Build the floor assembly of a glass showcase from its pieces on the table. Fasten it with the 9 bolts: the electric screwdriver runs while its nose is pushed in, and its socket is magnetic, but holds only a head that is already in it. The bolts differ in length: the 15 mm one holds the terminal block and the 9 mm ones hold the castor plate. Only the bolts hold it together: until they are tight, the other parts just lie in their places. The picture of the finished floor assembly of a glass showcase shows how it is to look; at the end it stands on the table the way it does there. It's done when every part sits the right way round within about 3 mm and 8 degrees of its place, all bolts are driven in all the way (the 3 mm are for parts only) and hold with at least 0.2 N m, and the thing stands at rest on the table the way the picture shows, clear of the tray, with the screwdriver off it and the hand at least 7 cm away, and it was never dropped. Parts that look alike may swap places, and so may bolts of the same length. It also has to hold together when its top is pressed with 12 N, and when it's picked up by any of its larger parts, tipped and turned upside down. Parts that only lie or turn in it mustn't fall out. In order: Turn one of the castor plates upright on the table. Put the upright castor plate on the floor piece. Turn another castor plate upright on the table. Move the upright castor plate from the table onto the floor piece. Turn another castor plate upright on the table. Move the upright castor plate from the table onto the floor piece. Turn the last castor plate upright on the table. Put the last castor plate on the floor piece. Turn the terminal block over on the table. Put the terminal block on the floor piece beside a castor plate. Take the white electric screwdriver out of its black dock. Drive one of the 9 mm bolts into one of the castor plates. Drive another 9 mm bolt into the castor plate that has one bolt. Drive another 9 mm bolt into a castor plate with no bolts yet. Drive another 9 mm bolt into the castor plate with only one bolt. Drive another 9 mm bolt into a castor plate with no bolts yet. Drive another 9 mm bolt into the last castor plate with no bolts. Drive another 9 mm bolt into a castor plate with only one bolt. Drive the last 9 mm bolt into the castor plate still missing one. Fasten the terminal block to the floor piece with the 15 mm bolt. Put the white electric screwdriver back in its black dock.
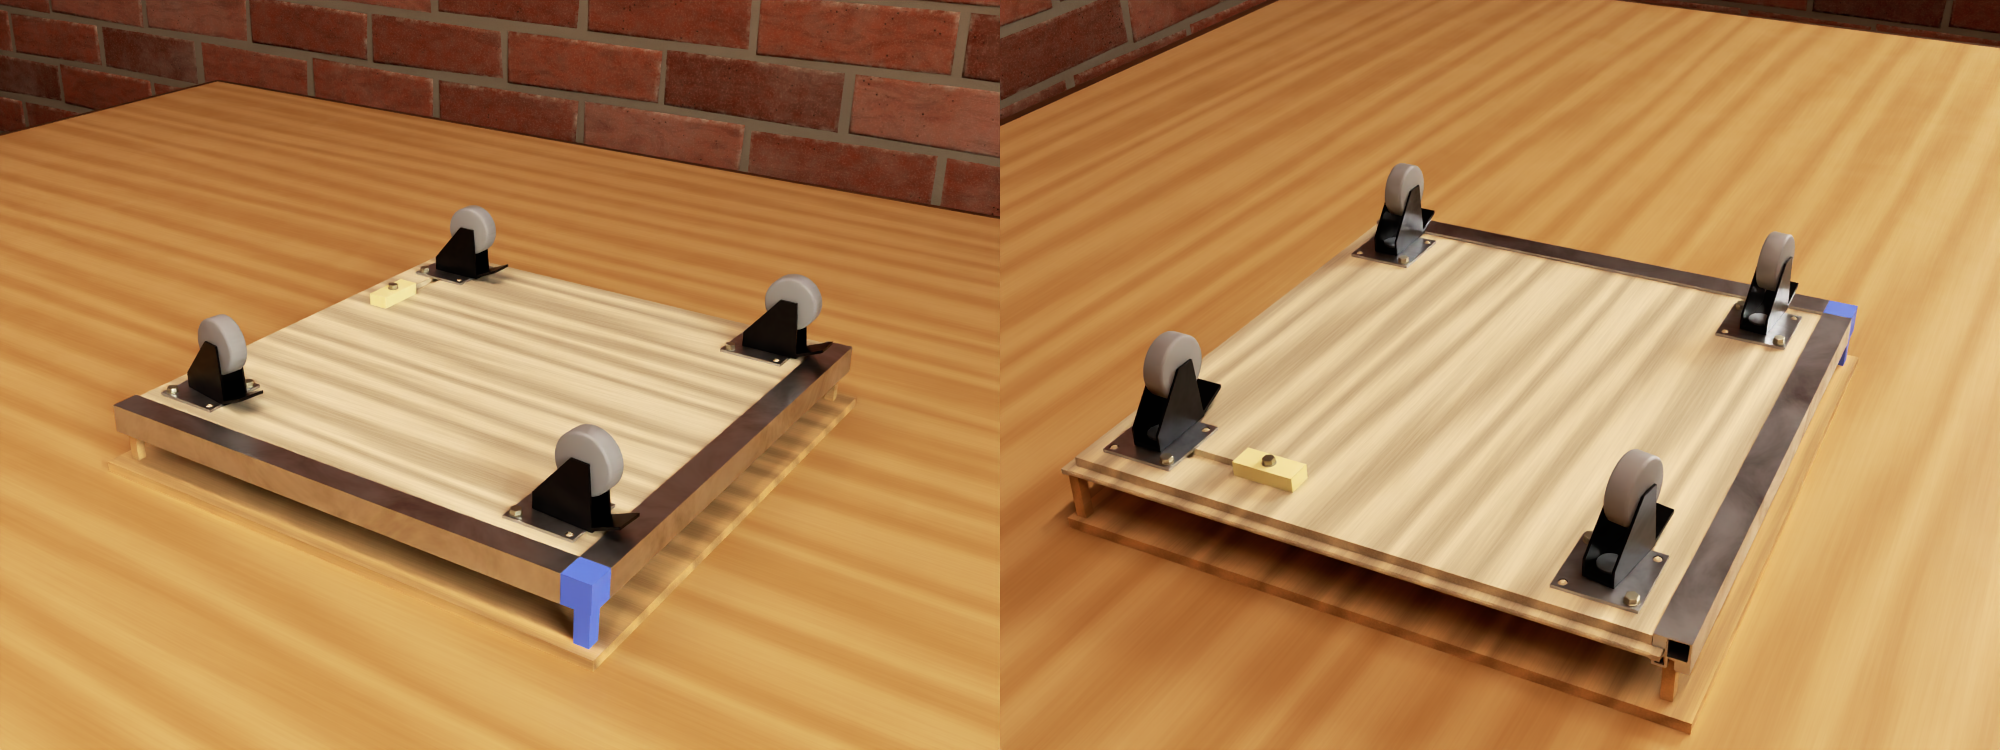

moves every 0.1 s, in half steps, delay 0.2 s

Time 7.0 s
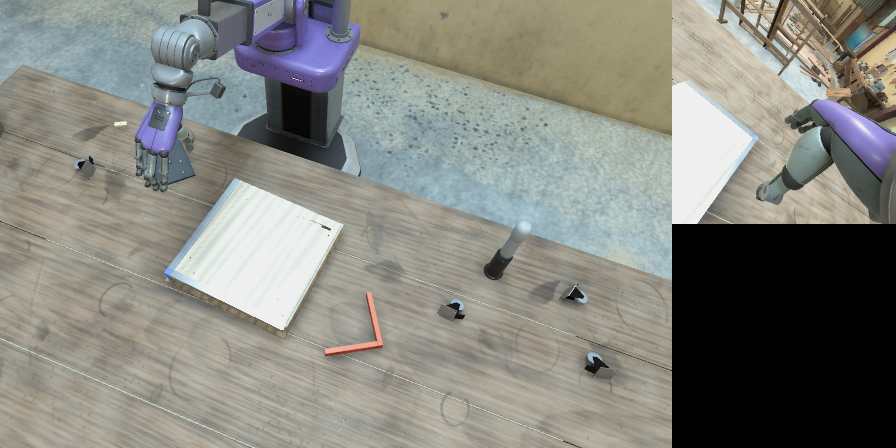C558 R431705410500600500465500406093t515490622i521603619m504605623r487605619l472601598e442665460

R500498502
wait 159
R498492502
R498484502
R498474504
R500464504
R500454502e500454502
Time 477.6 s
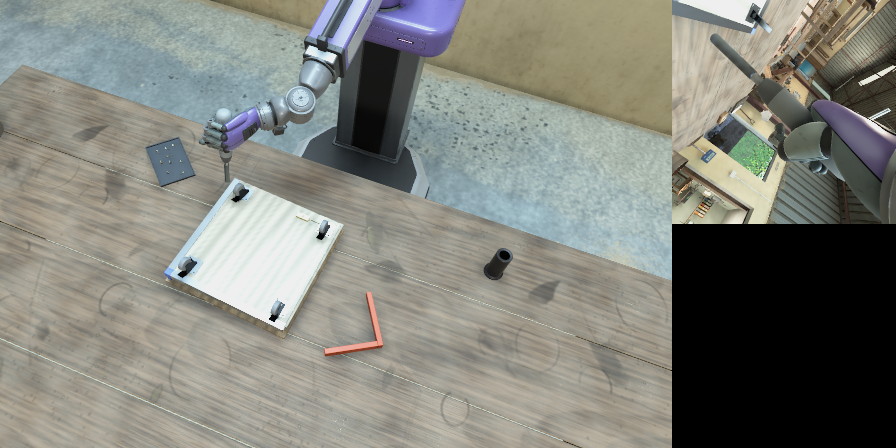C558 R434712444404502527474509404000t535563603i519532574m506529574r492526570l480527571e499698479

R444540564505510492500
R445542558507510493500
R440554541507510493500
R442556523505508492500
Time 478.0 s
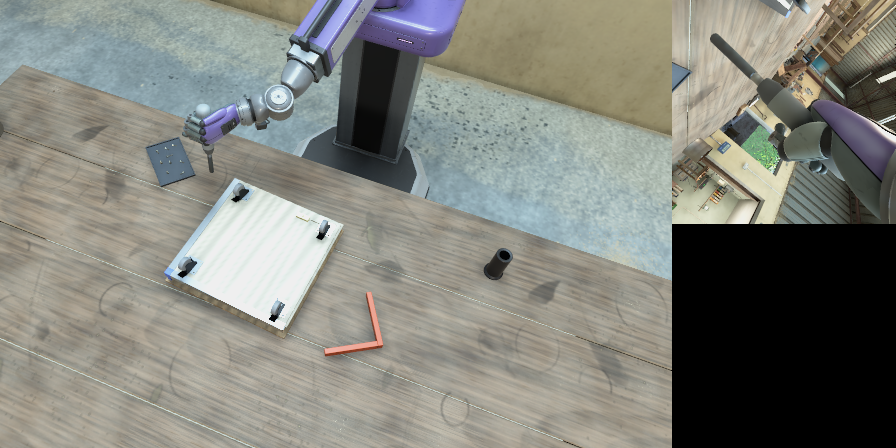C558 R421721457406504534467514407000t535563603i519532574m506529574r492526570l480527571e489704486

R455544514502506494500
R473526508502504496500
R490510503
hold
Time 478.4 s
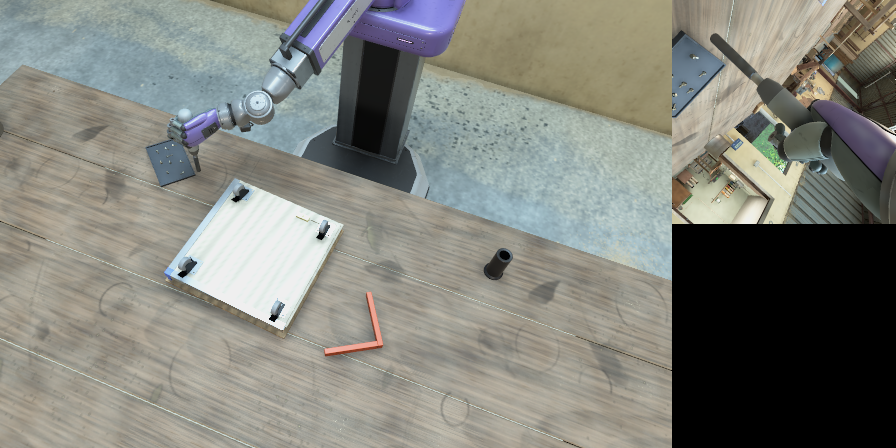C558 R410732462408505539462519409000t535563603i519532574m506529574r492526570l480527571e480711485

R502498502498500498500
hold
hold
hold
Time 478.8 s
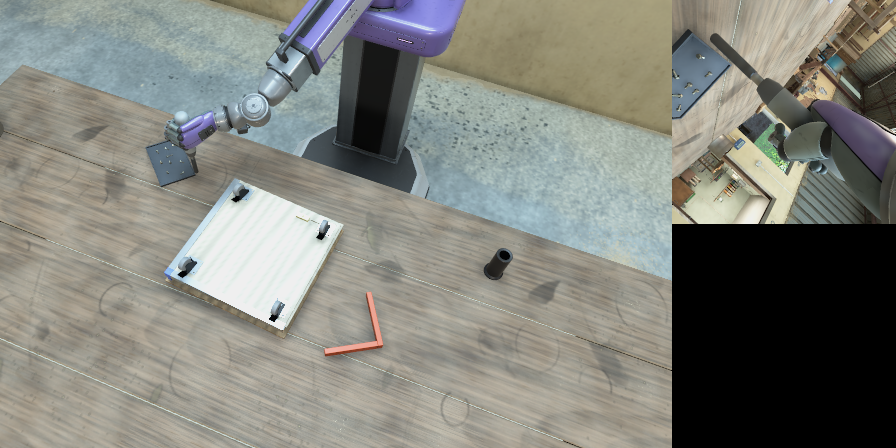C558 R409733463408506540462519410000t535563603i519532574m506529574r492526570l480527571e480711485

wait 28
Rr500504485
hold
R494500503
R477504510498506498500r499503485
R465506515498510498500l502499477
R460508519498510500500
R466506517500508500500
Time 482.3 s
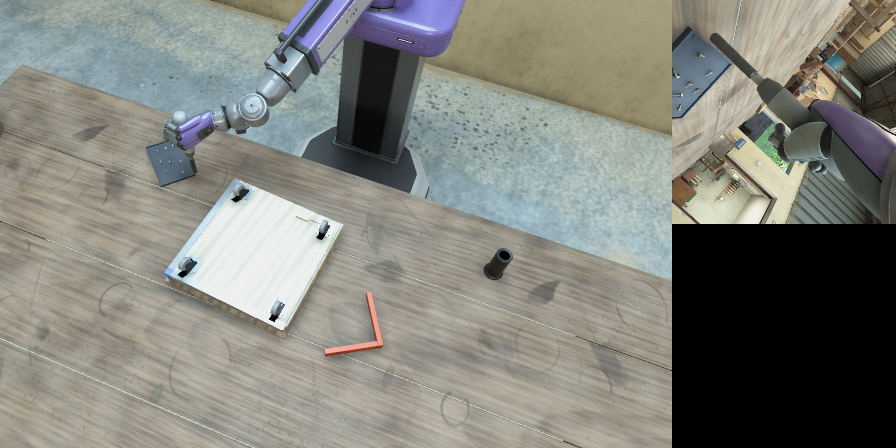C558 R406734464410506542460519411000t535563603i519532574m506529574r492526570l481528571e476712485

R483502511
R498500504498502498500
R502498500
hold
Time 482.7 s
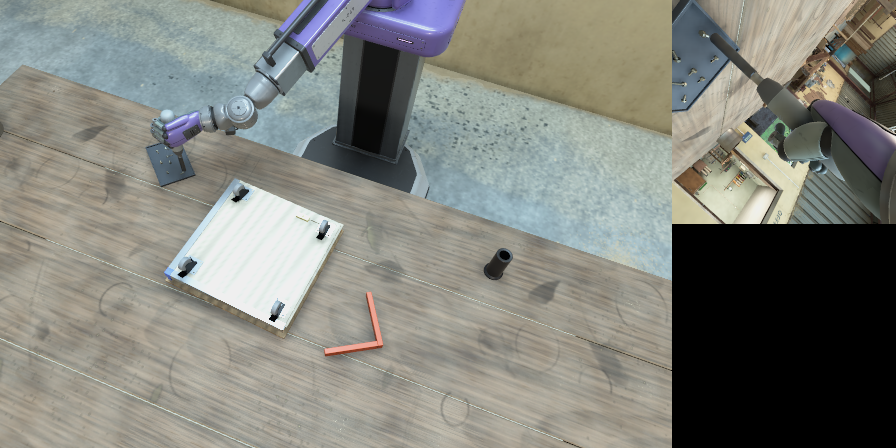C558 R401736467412506546455519413000t535563603i519532574m506529574r492526570l481528571e473714484

R500498500500500500500
Rr499503484
hold
hold
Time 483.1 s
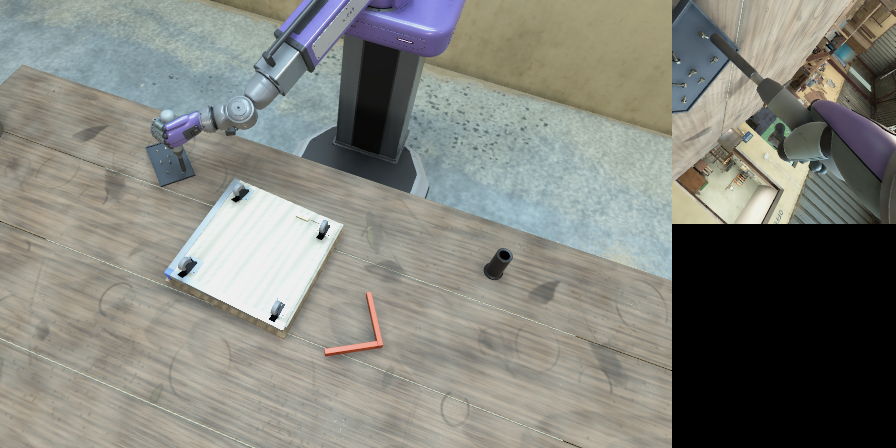C558 R401736466412506547455519413000t535563603i519532574m506529574r492526570l481528571e473714484

hold
Rr498503484
hold
hold
Rr499503484
hold
hold
hold
hold
hold
Rr500503484
hold
hold
hold
hold
hold
hold
hold
hold
Rr499503483
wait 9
R498502506
R491508509500500500500
R493510507
R498508504
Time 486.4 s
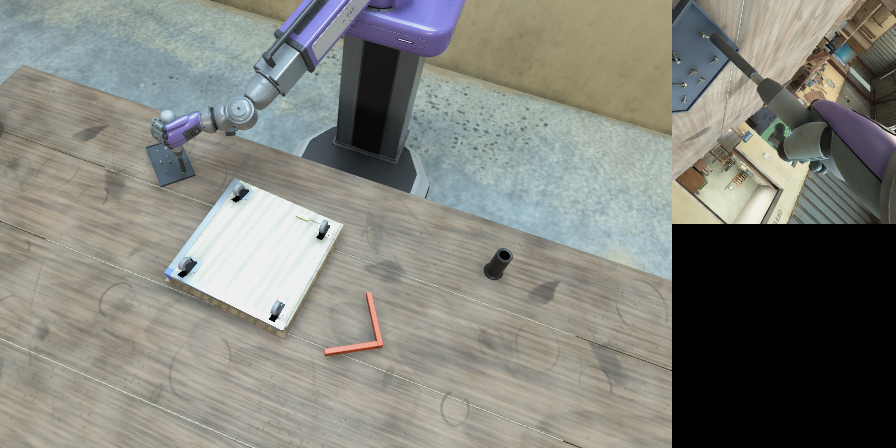C558 R400736467412506547455519413000t535563603i519532574m506529574r492526570l481527571e472715485

R500506500r498503483
R500504500
R500502502
R500500502r499503483
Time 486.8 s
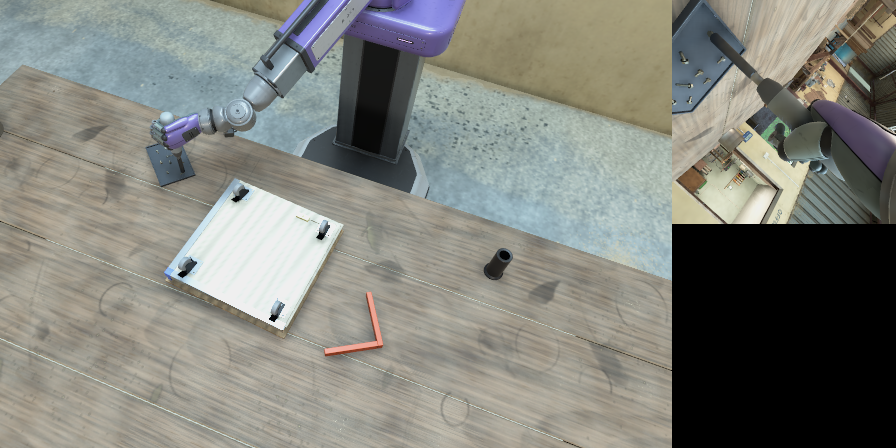C558 R400739467412505547455519413000t535563603i519532574m506529574r491526570l480527571e471717485

R492498499500506498500
R484498495500510498500
R478500494500514500500
R478500494498514500500
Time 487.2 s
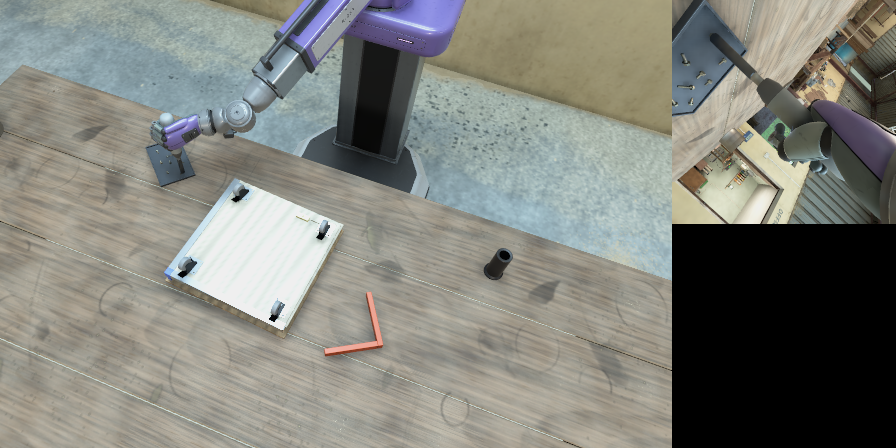C558 R398739467413505549453519414000t535563603i519532574m506529574r491526570l480527571e470717482

R476500494498514498500
R477500492500514500500r500503483
R475498490500514500500
R477496490500514500500
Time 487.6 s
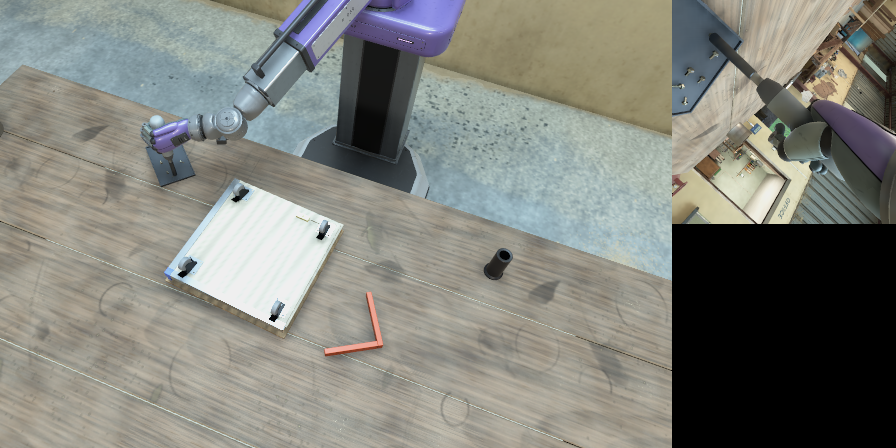C558 R394739466419506558444519419000t535563603i519532574m506529574r491526570l480527571e464717476

R483498493500510502500
R490498495
R496498500
R498498502
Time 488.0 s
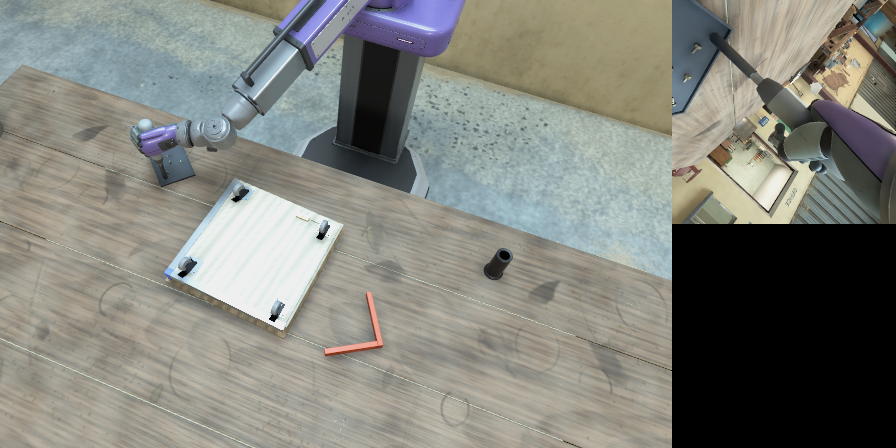C558 R389739464424506564438519424000t535563603i519532574m506529574r492526569l480527571e460718470

R498498500
R498496500r499503483
hold
R500494502
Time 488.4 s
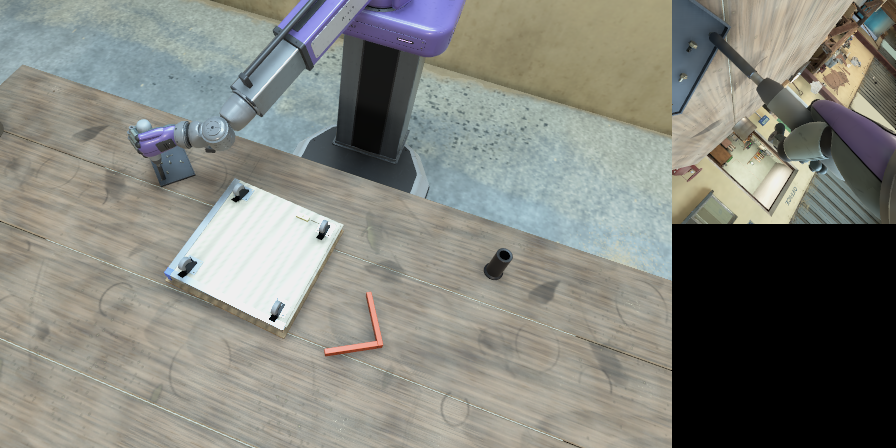C558 R389739464424506564438519424000t535563603i519532574m506529574r492526569l480527571e460718470

R500490502
R502486502
R510490505
R519496510
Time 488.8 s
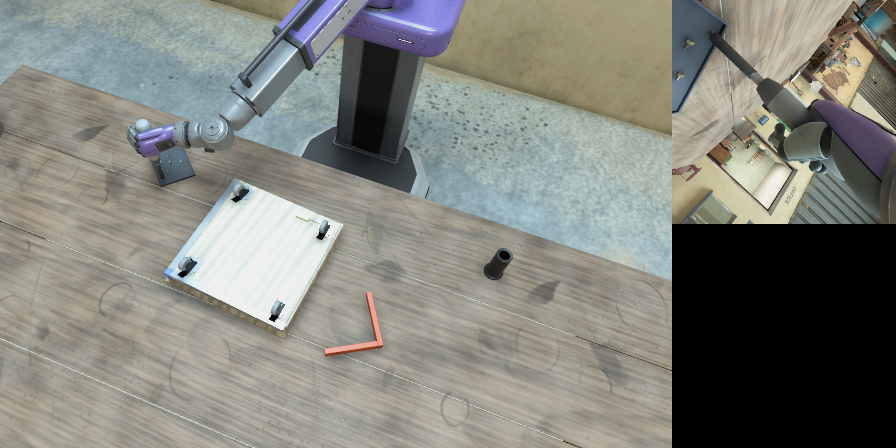C558 R389738464424505564438519424000t535563603i519532574m506529574r492526569l480527571e460717470

R515500509
Rl501498477
hold
hold
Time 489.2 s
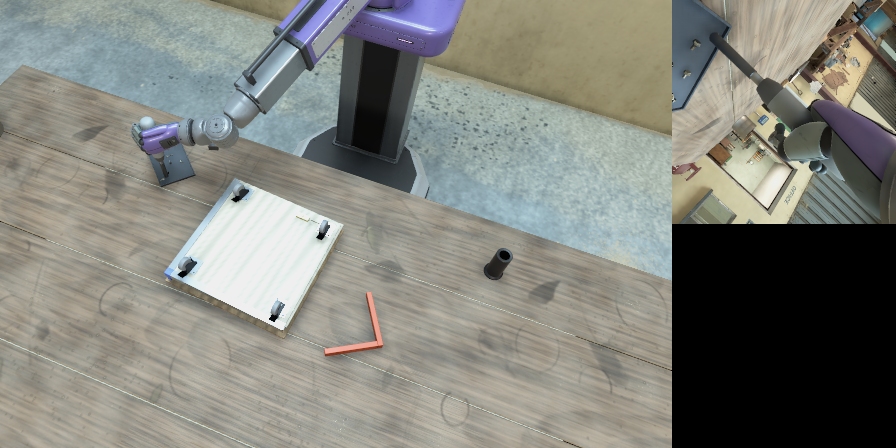C558 R391738465423505564438519424000t535563603i519532574m506529574r492526569l480527571e462717472

Rl502499477
R502496502
hold
Rl502499477
hold
hold
hold
hold
hold
Rl503499477
hold
hold
Rl502499477
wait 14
Rr498503483l502499477
hold
hold
hold
Rr499503483
hold
R500502502
R498506502r500503483
R496504500
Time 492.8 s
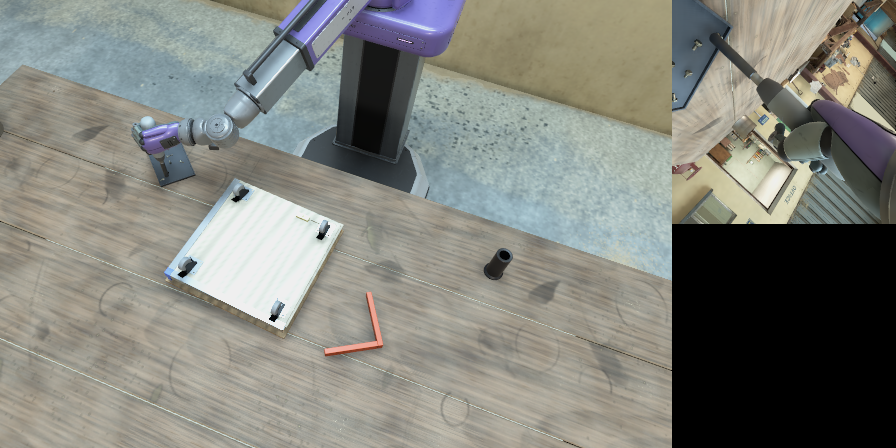C558 R391738465423505564438519424000t535563603i519532574m506529574r491526569l480527571e462717472

R494500499
R496498500
R498496500
R498494498
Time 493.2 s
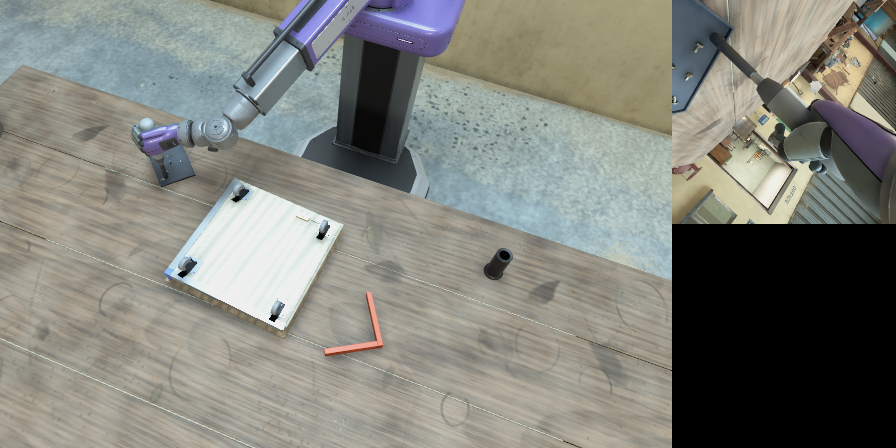C558 R390739465424505564438519424000t535563603i519532574m506529574r492526569l480527571e461718471

R498492498
R498490498
R498492500496500500500
R496494500
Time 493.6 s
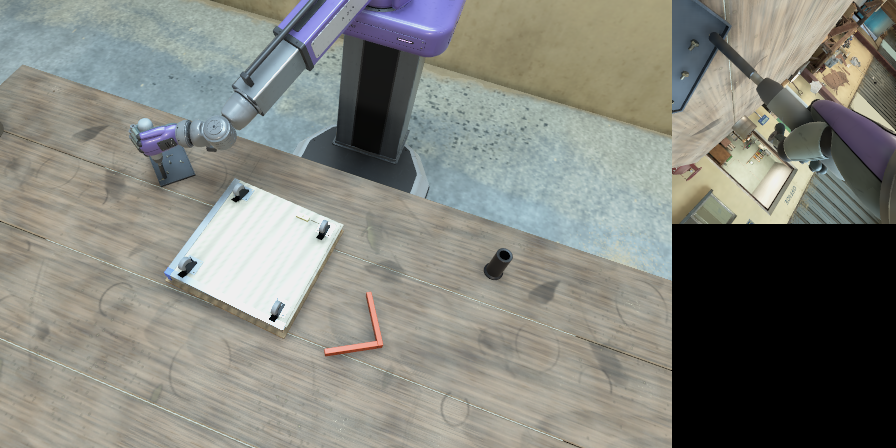C558 R390738465424505564438519424000t535563603i519532574m506529574r492526569l480527571e460717471

R496494500
R496494500500500498500
R498494500
R498496498
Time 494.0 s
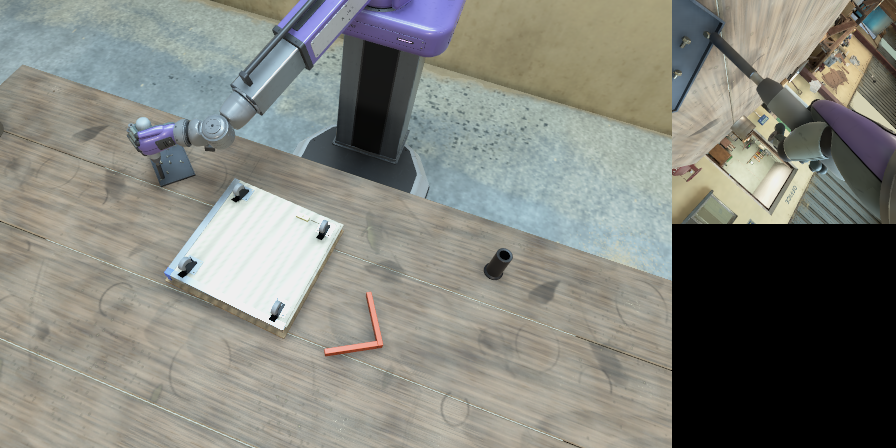C558 R389737464424506564438518424000t535563603i519532574m506529574r492526569l480527571e460716470

R496496498r499503482
hold
hold
R500498500
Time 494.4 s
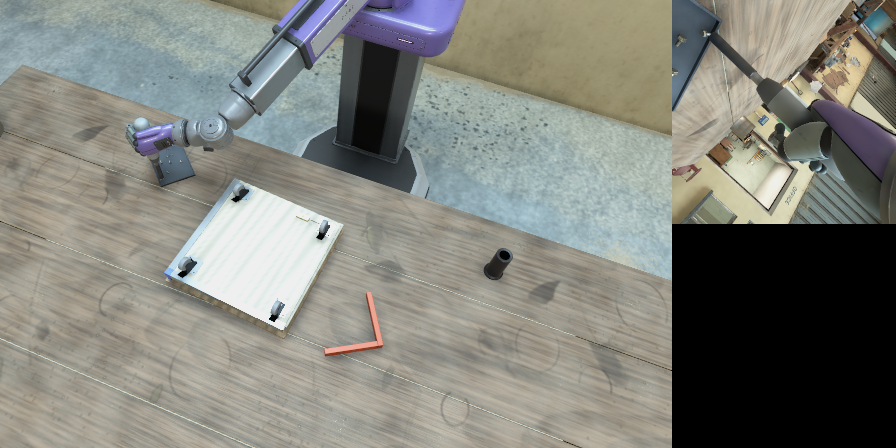C558 R388737463424506564438518424000t535563603i519532574m506529574r492526569l480527571e459716470

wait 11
Rr498503483
hold
hold
hold
Rr499503483
hold
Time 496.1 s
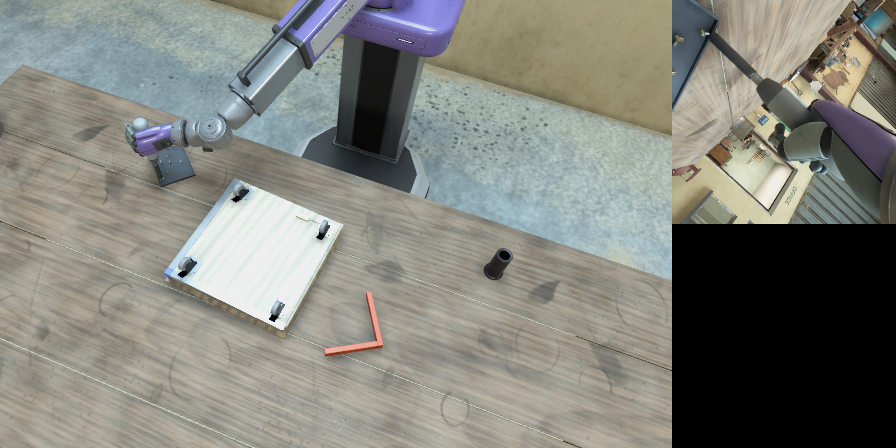C558 R388737463424506564438518424000t535563603i519532574m506529574r492526569l480527571e459716470

hold
hold
Rr500503483
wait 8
Rr499503483
hold
hold
hold
hold
hold
hold
hold
R504496504
R509496509
R513498513
R515500515
R511500513
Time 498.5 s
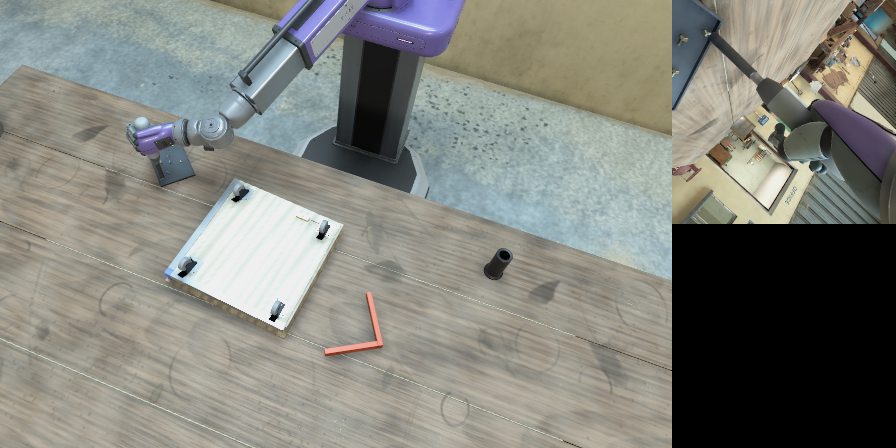C558 R389737465423506564438518424000t535563603i519532574m506529574r492526569l480527571e460716471

hold
R502498502
hold
hold
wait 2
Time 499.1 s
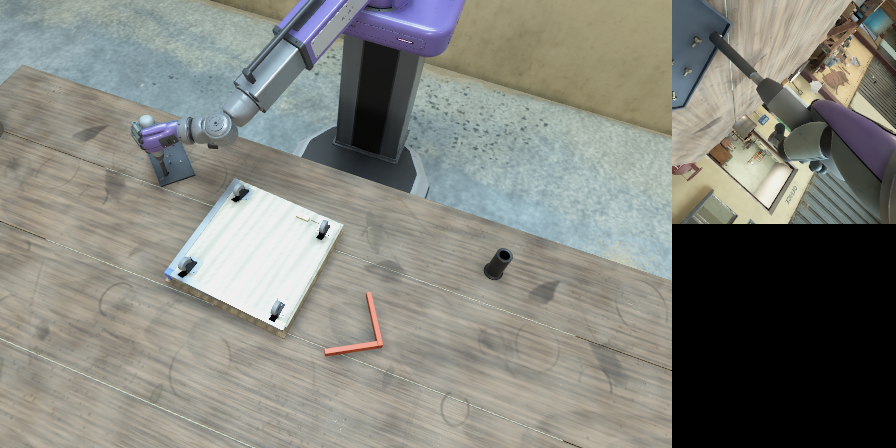C558 R391737466424506564438518424000t535563603i519532574m506529574r492526569l480527571e462716472

hold
Rr498503483
hold
hold
Rr499503483
hold
hold
hold
hold
hold
Rr500503483
hold
hold
hold
hold
hold
Rr499503483
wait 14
R500502504500500500500
R500506504500500502500
R500504502
R498500500
R498498500
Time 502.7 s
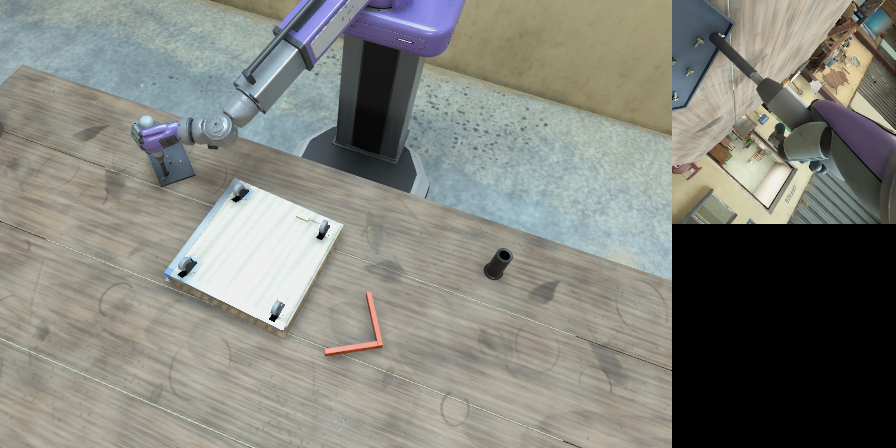C558 R391738466423505564437518424000t535563603i519532574m506529574r492526569l480527571e461718472

R496498500r498503483
hold
R498496500
R498494500r499503483
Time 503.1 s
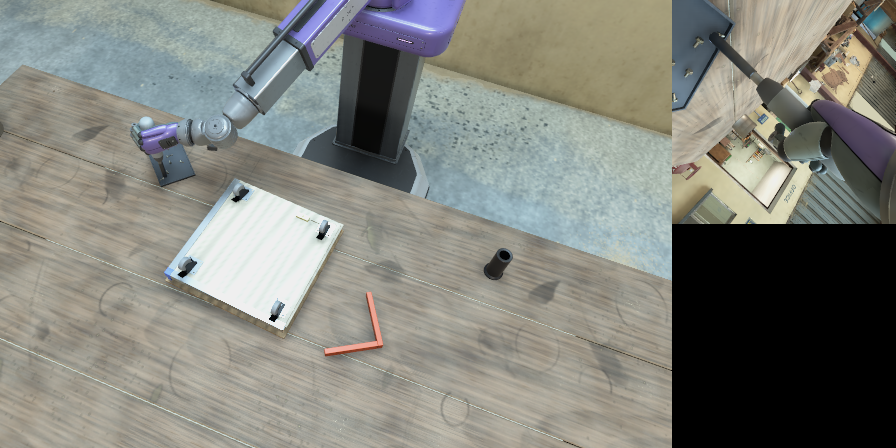C558 R390739466424505564437518424000t535563603i519532574m506529574r491526569l480527571e461718472

R498492500
R500492498
R500492498
R498494496
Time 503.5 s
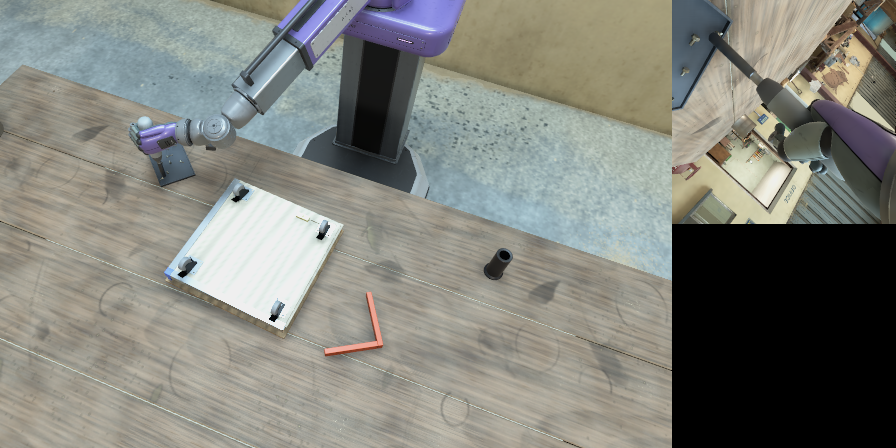C558 R389738466423505564437518424000t535563603i519532574m506529574r491526569l480527571e460717472

R496494496
R496494498
R498494498r500503483
R498496498
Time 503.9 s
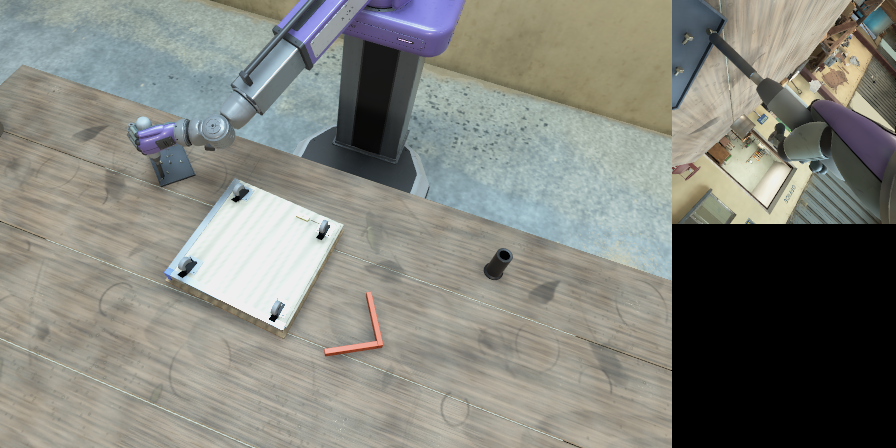C558 R389737465424505564437518424000t535563603i519532574m506529574r491526569l480527571e460717471

R498498498
R498498500
R498498502
hold
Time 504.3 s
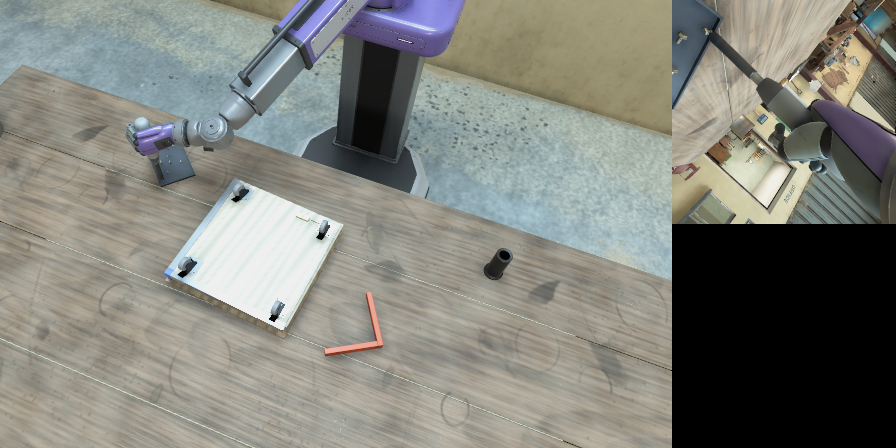C558 R388737464424505564437518424000t535563603i519532574m506529574r492526569l480527571e459717470

Rr499503483
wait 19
Rr498503483
hold
hold
Rr499503483
hold
hold
hold
hold
hold
hold
Rr500503483
hold
hold
hold
hold
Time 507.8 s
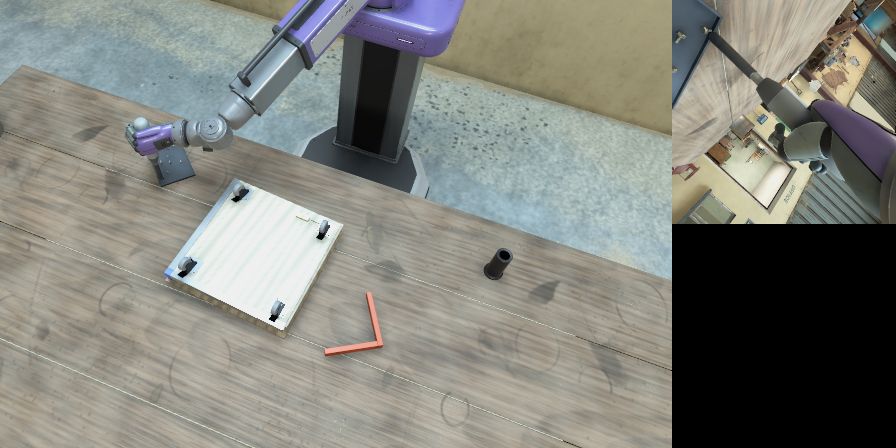C558 R388737464423505564437518424000t535563603i519532574m506529574r492526569l481527571e459717470

hold
R504496504r499503483
R505496506
R506500504
R502506502
R500506502
R500504502
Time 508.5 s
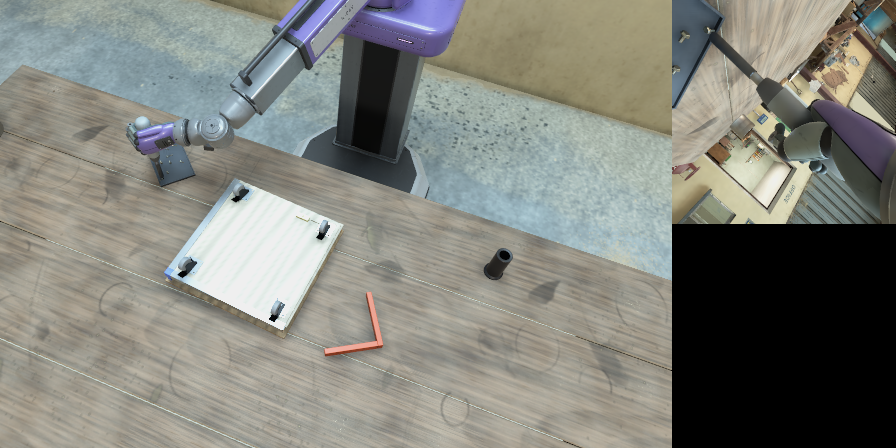C558 R389737465423505564437518424000t535563603i519532574m506529574r492526569l480527571e460717471

R502502502
R504502502
R507500507498512498500
R511498509498524498500
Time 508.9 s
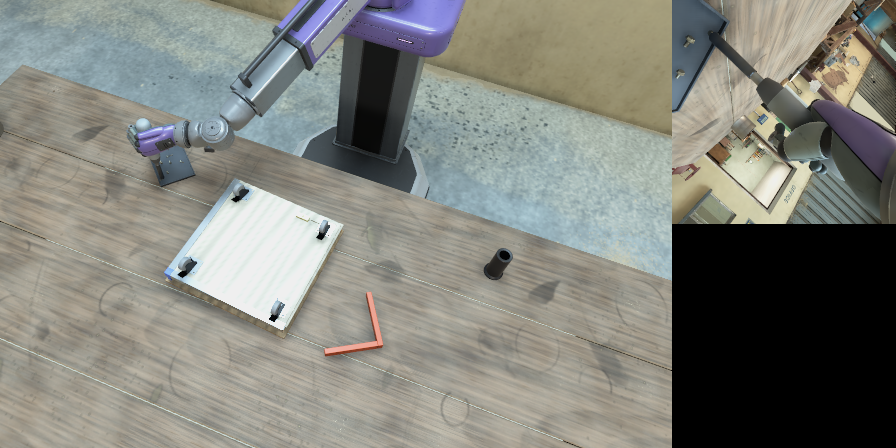C558 R389739465423505564437518424000t535563603i519532574m506529574r492526569l480527571e460718471

R511498509500530498500r499503483
R513496511500534500500
R515498511500534500500
R513498509500530500500
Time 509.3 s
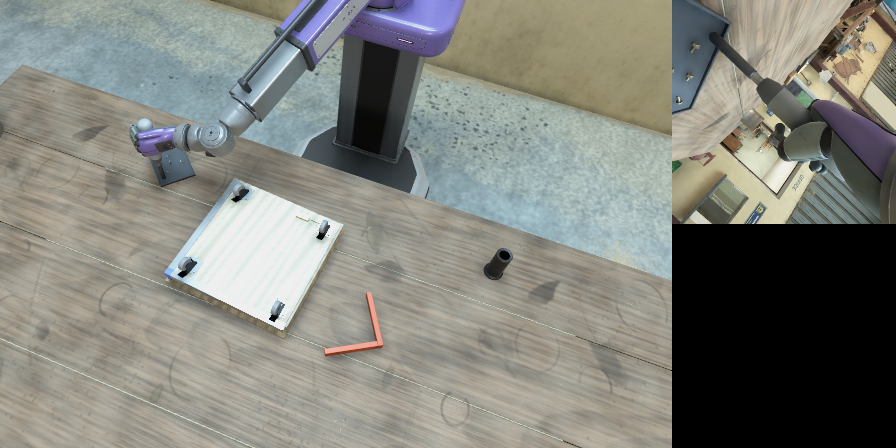C558 R391739467435505576426518436000t535563603i519532574m506529574r492526569l480527571e459718463

R505498506500518498500
R496500502500508498500
hold
R498498500
